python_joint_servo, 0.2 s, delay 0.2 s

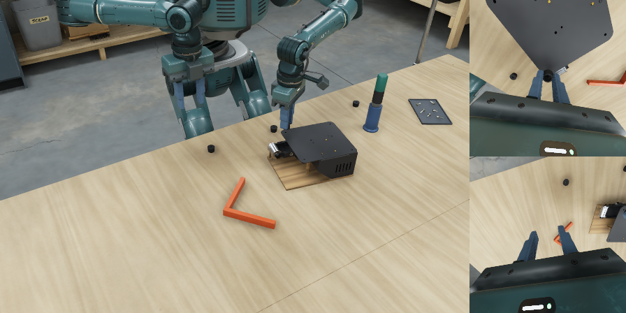R joints 123 64 -112 105 -75 94 39, 427 -331 239, -1 0 -100, 1 100 0, 40. L joints 93 -2 -98 69 95 -84 100, 479 -74 120, 1 0 -100, 49 -87 0, 19. Torso joints 331. Base. Camera 1262 -699 794, -67 40 -63, 51 86 0
right.servo_j([2.145, 1.120, -1.962, 1.825, -1.303, 1.647, 0.681])
right.gripper.move(0.040)
left.servo_j([1.619, -0.028, -1.703, 1.208, 1.659, -1.460, 1.746])
left.gripper.move(0.019)
torso.move(0.331)
base.move(0.000, 0.000, 0.000)

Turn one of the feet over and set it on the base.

left.servo_j([1.597, -0.027, -1.714, 1.214, 1.641, -1.442, 1.753])
left.gripper.move(0.000)
